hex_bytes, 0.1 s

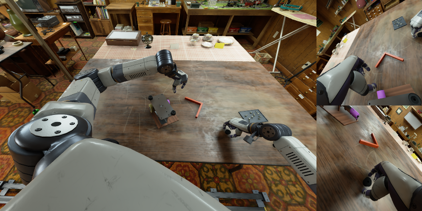R 417 610 277, 0 100 0, -39 0 92, 27, tips 15 18 125, 15 76 125, 6 43 74, -10 40 66, -22 39 59. L 118 440 461, 0 100 0, -81 0 -59, 27, tips 15 -17 124, 15 -76 125, 6 -44 74, -10 -40 66, -21 -39 60. Base. Head 32 52. Camera 625, 0 79 61, 100 0 0

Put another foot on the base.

800800800800800800E568078577E78077AF7ED8008007EC8007FF7ED8068007ED800800800800800800B67800800800800800800800800800800800800800800800800800800800800
